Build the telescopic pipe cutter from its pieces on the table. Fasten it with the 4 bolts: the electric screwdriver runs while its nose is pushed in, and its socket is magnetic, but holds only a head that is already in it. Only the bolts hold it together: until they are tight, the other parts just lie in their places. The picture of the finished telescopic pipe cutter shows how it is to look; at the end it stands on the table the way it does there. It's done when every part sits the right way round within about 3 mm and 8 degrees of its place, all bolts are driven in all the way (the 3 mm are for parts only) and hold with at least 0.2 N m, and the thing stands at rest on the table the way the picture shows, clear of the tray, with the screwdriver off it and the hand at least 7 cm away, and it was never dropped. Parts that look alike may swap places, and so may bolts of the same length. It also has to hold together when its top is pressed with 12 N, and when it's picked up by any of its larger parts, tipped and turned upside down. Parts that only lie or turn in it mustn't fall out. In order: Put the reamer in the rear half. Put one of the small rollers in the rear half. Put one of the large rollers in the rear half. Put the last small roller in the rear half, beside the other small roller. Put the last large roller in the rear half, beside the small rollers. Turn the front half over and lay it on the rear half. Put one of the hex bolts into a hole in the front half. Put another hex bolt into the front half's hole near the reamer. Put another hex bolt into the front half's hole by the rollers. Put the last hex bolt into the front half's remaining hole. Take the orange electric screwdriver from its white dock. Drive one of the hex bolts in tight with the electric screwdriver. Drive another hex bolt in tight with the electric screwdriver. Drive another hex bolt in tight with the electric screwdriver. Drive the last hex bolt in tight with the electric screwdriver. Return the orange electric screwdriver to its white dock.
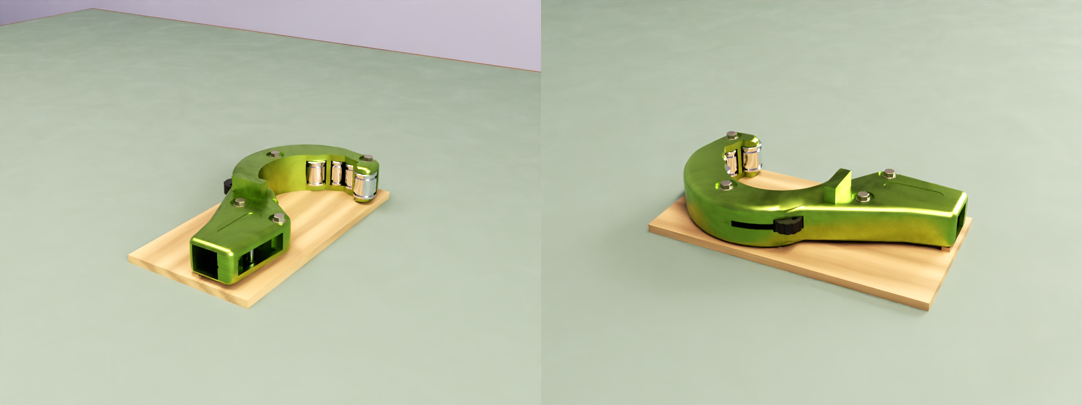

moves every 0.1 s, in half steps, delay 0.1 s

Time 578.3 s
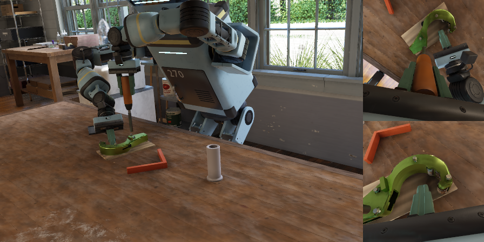C518 R425624573523564426405500470000e383552674 L443578588500600499404500528032e508512550

hold
hold
hold
hold
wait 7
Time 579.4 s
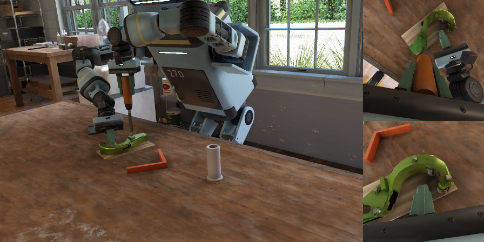C518 R425624573523564426405500470000e383552674 L443578588500600499404500528032e508512550

hold
hold
hold
hold
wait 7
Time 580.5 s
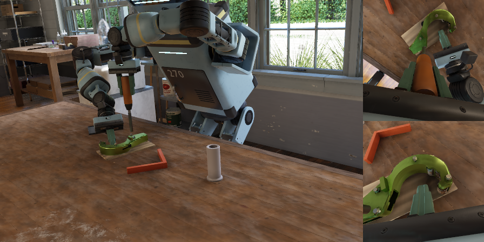C518 R425624573523564426405500470000e383552674 L443578588500600499404500528032e508512550

hold
hold
hold
hold
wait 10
